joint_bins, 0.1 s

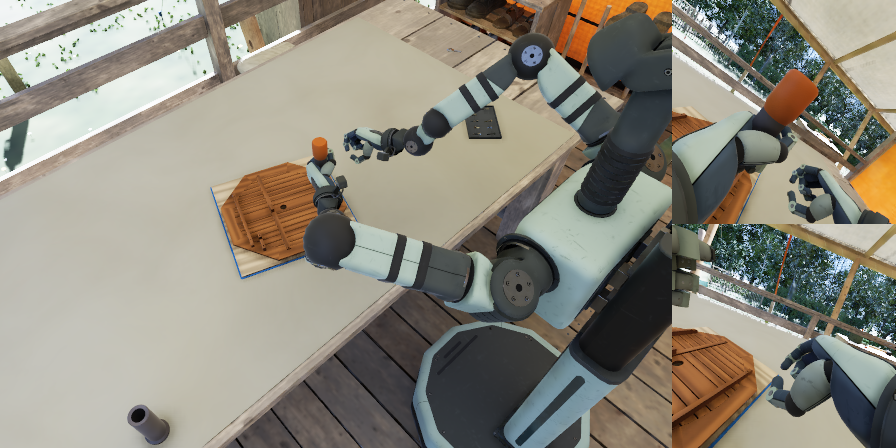R joints 123 -2 43 96 26 35 21, 609 70 117, 38 48 -79, 93 -16 34, 6, tips 15 26 90, 15 52 92, 6 37 62, -8 34 55. L joints 123 39 8 109 -61 21 8, 575 149 201, 32 -95 3, -95 -32 -1, 0, tips 30 -55 86, 17 -31 59, 5 -30 58, -8 -27 53. Torso joints 603. Base. Camera -72 676 994, 48 -39 -79, -66 -75 -4

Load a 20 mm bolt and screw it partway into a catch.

128 128 128 128 128 128 128 19 128 128 128 128 128 128 128 128 128 128 128 128 128 128 128 128 128 128 128 2 128 128 128 128 128 128 128 128 128 128 128 128 128 128 128 128
